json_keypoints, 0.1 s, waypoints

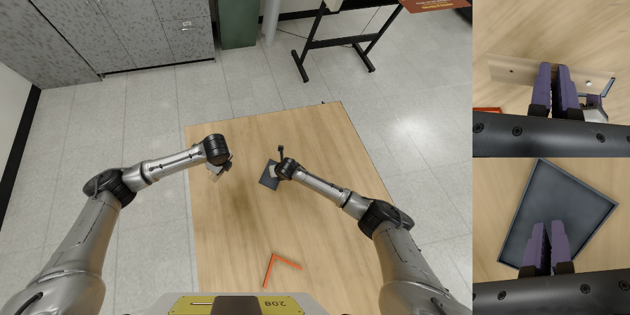R 466 -196 796, 25 7 -97, 18 -98 -2, 6. L 431 61 963, -1 0 -100, 82 -58 0, 7. Base. Head 0 69. Camera 216 0 1613, 37 0 -93, 0 -100 0
{"right": {"points": [435.4, -204.3, 911.7, 463.3, -182.9, 796.2, 468.0, -208.8, 795.5]}, "left": {"points": [431.9, 61.8, 1083.2, 441.8, 53.6, 963.1, 420.1, 68.9, 963.2]}, "base": [0.0, 0.0, 0.000], "head": [0.000, 1.196]}

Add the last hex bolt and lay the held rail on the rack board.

{"right": {"points": [412.0, -185.3, 924.7, 453.8, -157.2, 815.0, 458.4, -183.1, 813.3]}, "left": {"points": [431.3, 61.4, 1083.1, 438.4, 55.2, 963.1, 422.2, 66.9, 963.2]}, "head": [0.009, 1.196]}
